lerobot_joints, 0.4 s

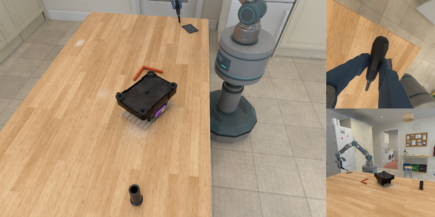R joints 64 37 91 -8 62 -128, 245 -514 126, -18 10 -98, -91 36 20, 28. Torso joints 106. Base. Camera 992 988 858, -25 -62 -74, -93 38 0
{"j1.pos": 64.3, "j2.pos": 37.2, "j3.pos": 91.1, "j4.pos": -7.6, "j5.pos": 61.8, "j6.pos": -128.3, "grip.pos": 31, "t1.pos": 105.8, "forward.pos": 0.0, "left.pos": 0.0, "turn_left.pos": 0.0}

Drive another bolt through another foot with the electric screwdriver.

{"j1.pos": 58.6, "j2.pos": 31.5, "j3.pos": 96.3, "j4.pos": 0.4, "j5.pos": 64.3, "j6.pos": -109.4, "grip.pos": 16, "t1.pos": 105.9, "forward.pos": -0.1, "left.pos": -0.2, "turn_left.pos": 0.0}
